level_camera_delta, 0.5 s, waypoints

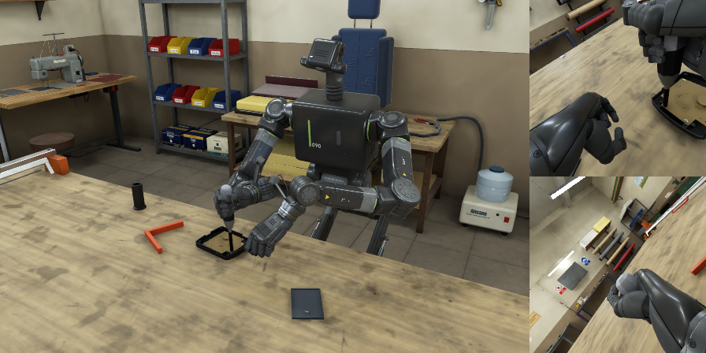R -116 540 1076, 0 -6 -100, -100 -9 0, 0, tips 36 63 103, 20 37 69, 6 35 69, -9 31 65, -21 29 63. L -24 676 1058, -17 96 20, 78 0 62, 3, tips 17 -34 106, 18 -60 108, 7 -43 74, -10 -40 66, -21 -39 59. Base. Camera 734, -1 39 92, 100 2 0

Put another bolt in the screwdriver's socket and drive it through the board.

R443503508494500462500t499502499i501509487m500509491r498511486l498511482 L500500500500500500501t500500501i500500500m500500500l499500500 B500500500
